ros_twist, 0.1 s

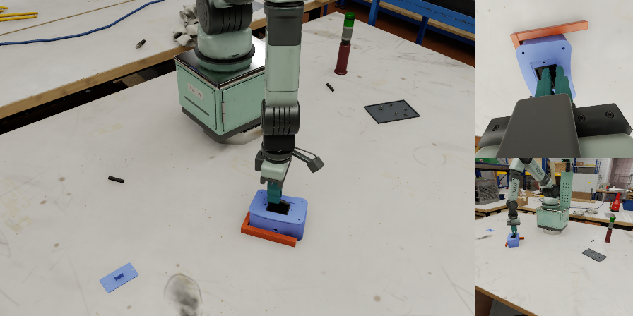R 361 -165 83, 0 0 -100, -55 83 0, 9. Camera 875 -688 816, -59 48 -65, 63 78 0

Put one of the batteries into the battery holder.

twist: {linear: {x: 0.005, y: -0.002, z: -0.020}, angular: {x: 0.00, y: 0.00, z: 0.00}}
gripper: {position: 0.000}
